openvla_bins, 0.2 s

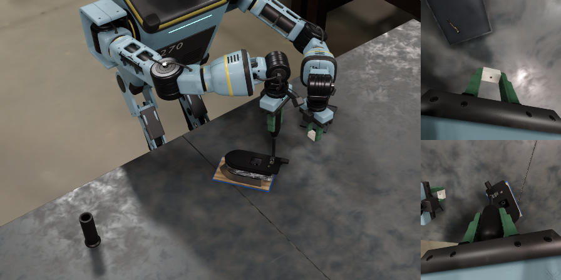R 196 -50 1759, 5 73 68, -56 58 -59, 35. L 350 -22 1965, 4 73 68, 57 54 -61, 34. Base. Camera 2164, -4 -72 -69

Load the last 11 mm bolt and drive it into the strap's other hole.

128 128 128 128 128 128 0 128 128 128 128 128 128 64 128 128 128
